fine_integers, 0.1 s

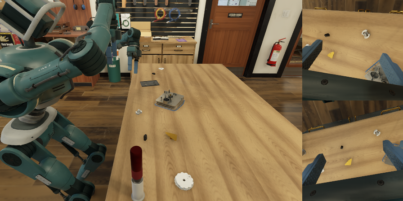R 350 36 387, 0 -1 -100, 0 100 -1, 110. L 421 231 257, -3 -48 -88, 19 86 -48, 110. Base. Camera 509 -727 605, 2 87 -50, 100 -1 1
35049,3556,38707,29,-31382,84,11000,42080,23082,25693,3015,30117,-7771,11000,0,0,0

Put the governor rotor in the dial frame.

35022,3547,38778,31,-31387,64,11000,43163,20218,23564,4126,30722,-5694,11000,3,0,0
